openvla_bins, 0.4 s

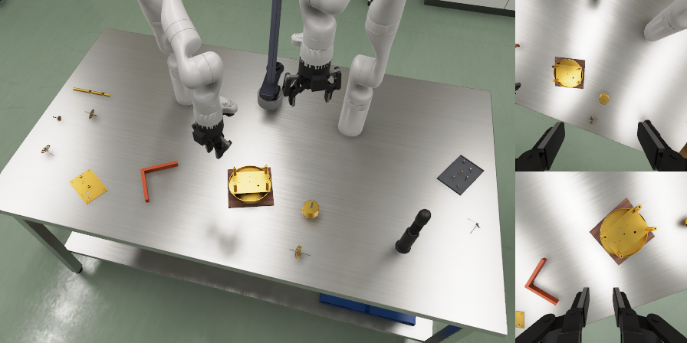R -129 -67 1235, 1 55 83, 79 51 -35, 30. L 138 -191 1094, 1 56 83, 99 -14 8, 85. Camera 1235, -1 -56 -83

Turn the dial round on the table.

152 155 146 129 155 170 89 146 150 130 126 99 82 255
